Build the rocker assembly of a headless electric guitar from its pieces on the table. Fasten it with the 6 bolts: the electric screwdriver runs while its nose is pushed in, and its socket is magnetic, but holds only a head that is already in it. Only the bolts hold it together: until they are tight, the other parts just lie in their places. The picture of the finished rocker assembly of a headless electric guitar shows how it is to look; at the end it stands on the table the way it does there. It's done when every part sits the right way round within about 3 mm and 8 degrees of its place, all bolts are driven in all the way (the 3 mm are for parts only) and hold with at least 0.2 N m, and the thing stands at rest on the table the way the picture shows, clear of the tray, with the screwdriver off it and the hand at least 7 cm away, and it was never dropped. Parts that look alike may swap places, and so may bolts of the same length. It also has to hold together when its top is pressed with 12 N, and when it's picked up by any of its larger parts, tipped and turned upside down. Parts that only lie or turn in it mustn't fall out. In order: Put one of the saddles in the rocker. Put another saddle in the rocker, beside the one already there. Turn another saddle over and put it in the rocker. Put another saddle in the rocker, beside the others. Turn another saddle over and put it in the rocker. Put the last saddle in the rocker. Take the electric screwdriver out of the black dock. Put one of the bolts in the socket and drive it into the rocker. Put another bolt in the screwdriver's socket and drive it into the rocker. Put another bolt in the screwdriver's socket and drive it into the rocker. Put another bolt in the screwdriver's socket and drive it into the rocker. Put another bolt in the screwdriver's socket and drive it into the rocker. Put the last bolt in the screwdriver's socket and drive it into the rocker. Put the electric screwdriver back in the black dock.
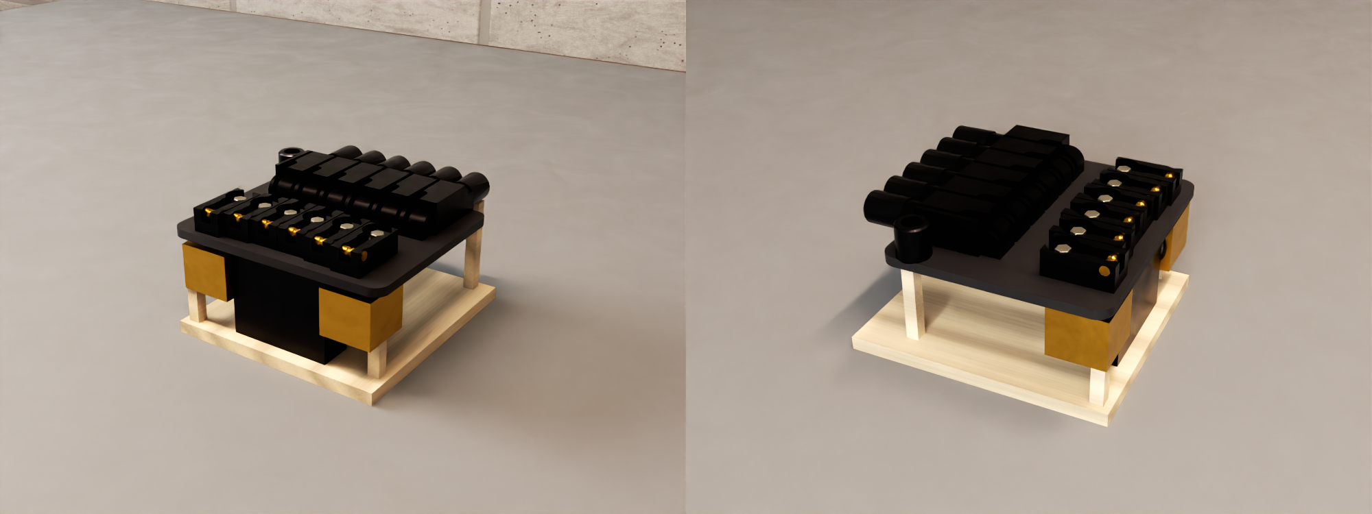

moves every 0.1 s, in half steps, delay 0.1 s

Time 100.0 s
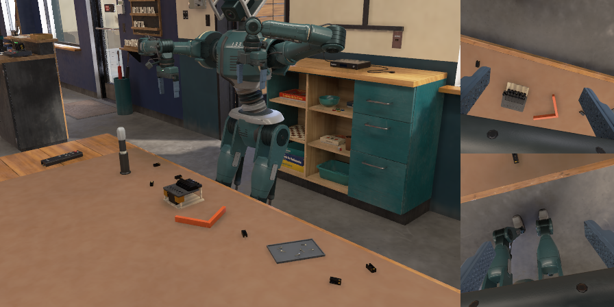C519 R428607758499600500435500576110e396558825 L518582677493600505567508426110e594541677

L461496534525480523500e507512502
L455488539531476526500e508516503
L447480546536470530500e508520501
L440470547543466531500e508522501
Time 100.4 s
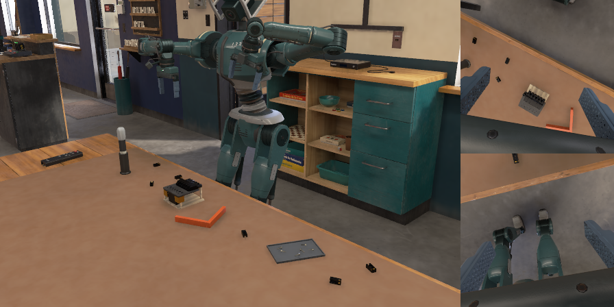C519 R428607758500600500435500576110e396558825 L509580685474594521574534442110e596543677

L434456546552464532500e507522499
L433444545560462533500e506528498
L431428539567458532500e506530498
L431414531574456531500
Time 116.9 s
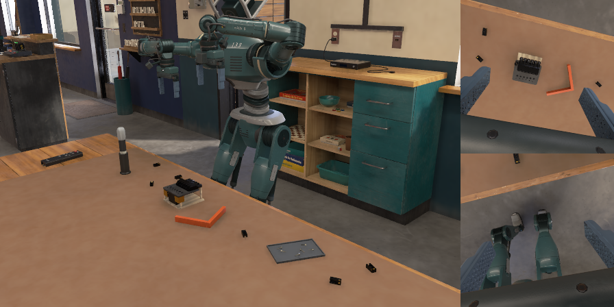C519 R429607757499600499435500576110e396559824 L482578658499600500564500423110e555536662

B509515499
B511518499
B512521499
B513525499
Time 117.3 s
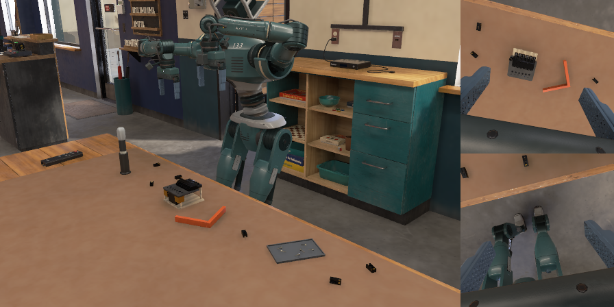C519 R430607749500600499435500576110e397559818 L483578650499600500564500423110e556536655

B514528499
B516530499
B517532499
B519534499
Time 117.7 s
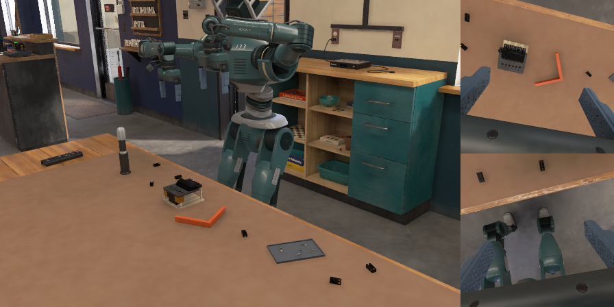C519 R433607736499600500436500577110e400559806 L485578637499600500564500423110e559536642

B520536499
B520537499
B521538499
B521539499
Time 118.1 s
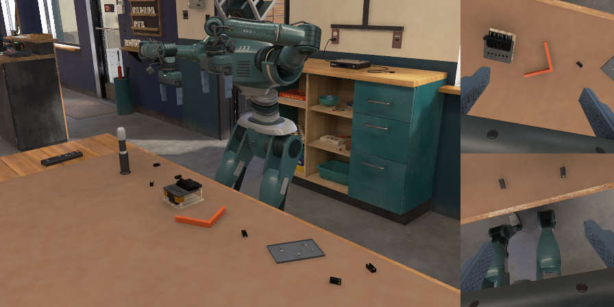C519 R436607719499600500436500577110e404559789 L488578620499600500563500423110e562536625

B522540499
B522540499
B522540499
B521540499
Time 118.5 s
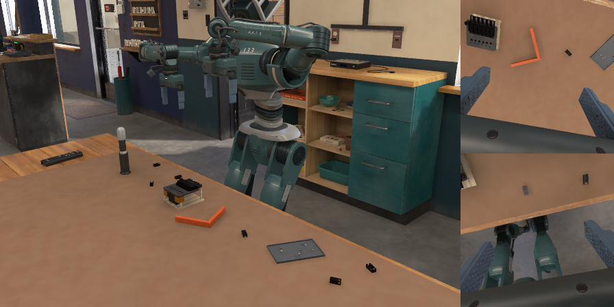C519 R440607701499600500436500577110e407559771 L492578601499600500563501422110e565536606

B521539499
B521538499
B520536498
B519535498
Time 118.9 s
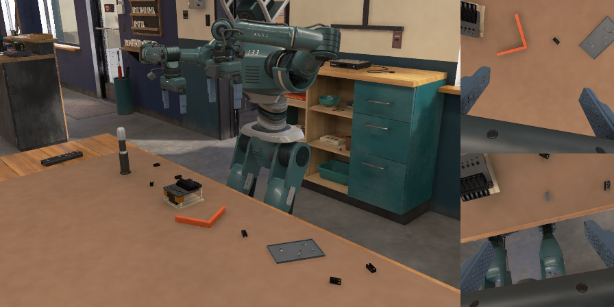C519 R443607682499600500436500577110e411559753 L495578583499600500563501422110e568536588

B518533499
B517531500
B515528499
B514526499
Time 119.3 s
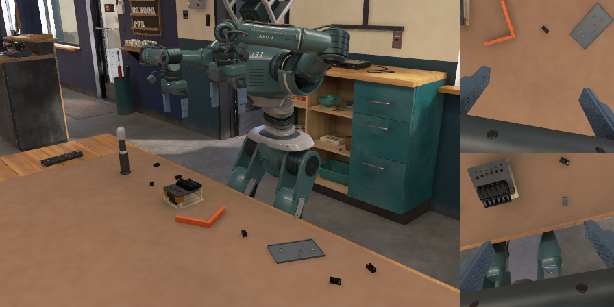C519 R446607667499600500437500577110e414559737 L498578568499600500563501422110e571536572

B512523499
B511520500
B509516500
B507513500
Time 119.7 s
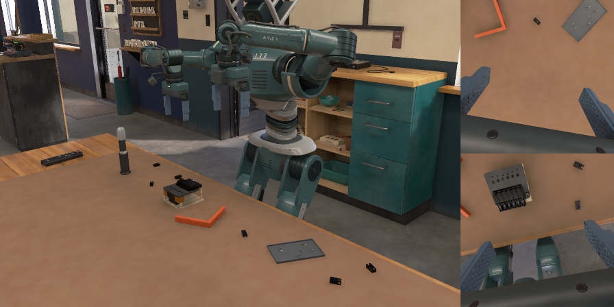C519 R448607657499600500437500577110e417559726 L499578557499600500563501422110e573536560

B505510499
B504506499
hold
hold
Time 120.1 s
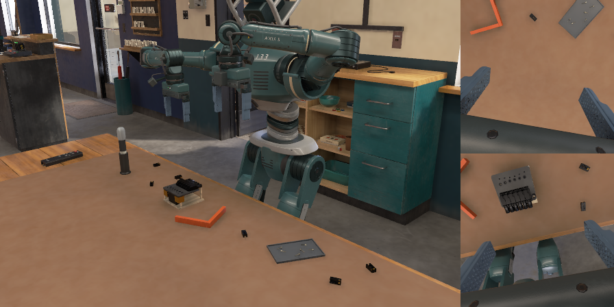C519 R449607653499600500437500578110e418559722 L500578553499600500562501422110e573536555

hold
hold
hold
hold
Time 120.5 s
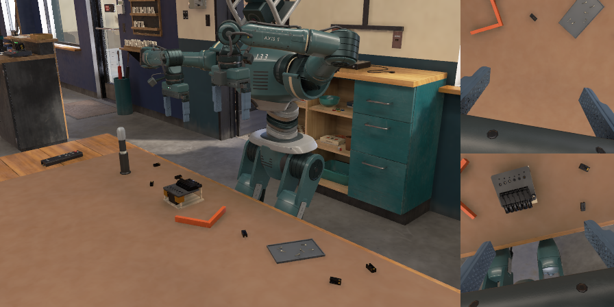C519 R449607653499600500437500578110e417559722 L500578553499600500562500422110e573536555

hold
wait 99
R499502501 L500504500
R494510505 L501512504
R487522509 L504528507
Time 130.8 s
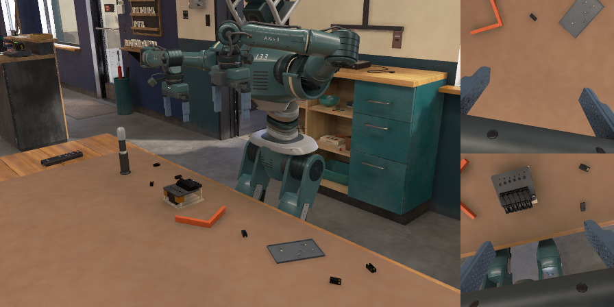C519 R449607653499600500437500578110e417559722 L500579553499600500562500422110e573536555

R475540517 L505554512
R465556524 L508576515
R459570529 L510590518
R454580533 L512596519e513528494
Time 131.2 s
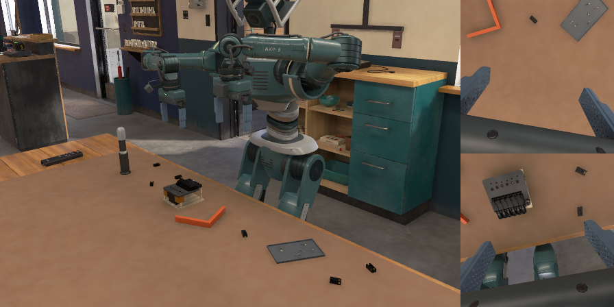C519 R444615657500600500437500578110e418563727 L501589556499600500562500422110e575540554

R453582534 L510600518
R451578536 L509600519
R450576537 L512602519
R449576536 L513600518
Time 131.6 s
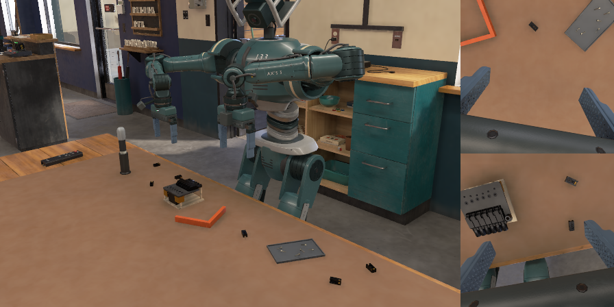C519 R434632664500600500437500578110e420570738 L503610560499600500562500422110e577547552

R449578536e511514527 L512598516e493526495
R450580534 L512598516
R454578536 L510600518
R458574538 L510602520
